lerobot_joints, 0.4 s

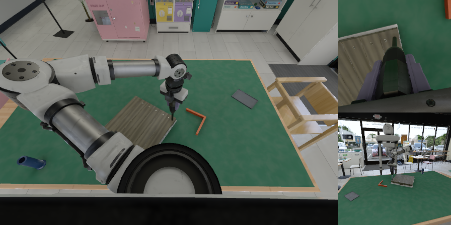R joints -62 105 96 130 82 76 -34, 606 -16 188, -1 1 -100, -54 -84 0, 34. Torso joints 685. Base. Camera 239 1 703, 53 0 -84, 1 -100 0
{"j1.pos": -61.7, "j2.pos": 105.0, "j3.pos": 96.2, "j4.pos": 130.0, "j5.pos": 82.0, "j6.pos": 76.2, "j7.pos": -33.7, "grip.pos": 31, "t1.pos": 685.2, "forward.pos": 0.0, "left.pos": 0.0, "turn_left.pos": 0.0}

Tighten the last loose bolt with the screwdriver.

{"j1.pos": -61.5, "j2.pos": 104.7, "j3.pos": 96.9, "j4.pos": 130.0, "j5.pos": 82.8, "j6.pos": 75.7, "j7.pos": -33.9, "grip.pos": 22, "t1.pos": 684.9, "forward.pos": 0.0, "left.pos": 0.0, "turn_left.pos": 0.0}
